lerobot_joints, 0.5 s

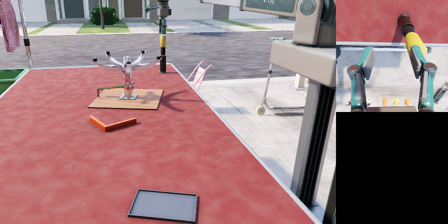R joints 65 94 232 232 1 -93 113, 449 -833 259, 3 0 -100, 5 -100 0, 56. Torso joints 694. Base. Camera 782 954 456, -19 -91 -36, -98 20 0
{"j1.pos": 64.8, "j2.pos": 93.9, "j3.pos": 231.9, "j4.pos": 231.9, "j5.pos": 1.3, "j6.pos": -93.3, "j7.pos": 112.7, "grip.pos": 58, "t1.pos": 694.0, "forward.pos": 0.0, "left.pos": 0.0, "turn_left.pos": 0.0}

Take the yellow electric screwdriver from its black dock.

{"j1.pos": 66.2, "j2.pos": 93.2, "j3.pos": 251.2, "j4.pos": 251.2, "j5.pos": 0.3, "j6.pos": -93.4, "j7.pos": 110.2, "grip.pos": 58, "t1.pos": 694.0, "forward.pos": 0.0, "left.pos": -0.1, "turn_left.pos": 0.0}
